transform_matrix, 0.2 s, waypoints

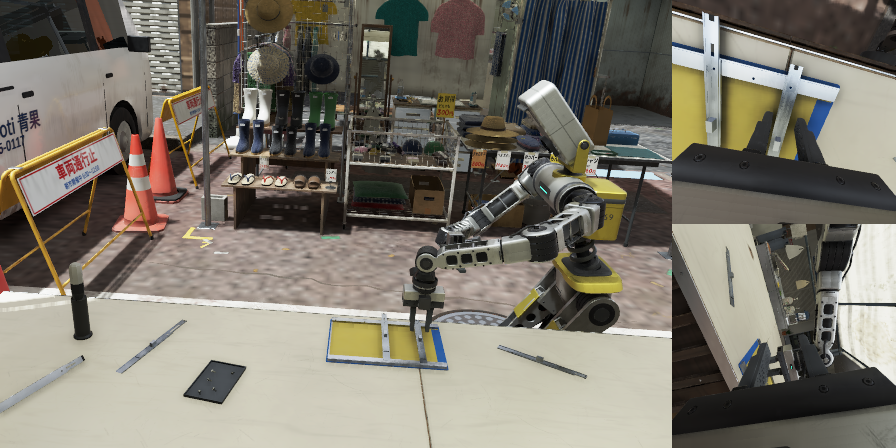R 387 211 912, -12 99 1, 2 0 100, 40. L 524 407 790, 0 0 -100, -100 -1 0, 32. Base. Camera 731 1838 1608, 3 -94 -34, -100 -5 5
right matrix: -0.993 0.016 -0.119 0.387 -0.119 -0.004 0.993 0.211 0.015 1.000 0.005 0.912; gripper: 0.040
left matrix: 0.012 -1.000 0.001 0.524 -1.000 -0.012 -0.003 0.407 0.003 -0.001 -1.000 0.790; gripper: 0.032
base: 0.000 0.000 0.000

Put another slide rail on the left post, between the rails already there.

left matrix: 0.107 -0.994 0.001 0.517 -0.994 -0.107 -0.003 0.410 0.003 -0.001 -1.000 0.807
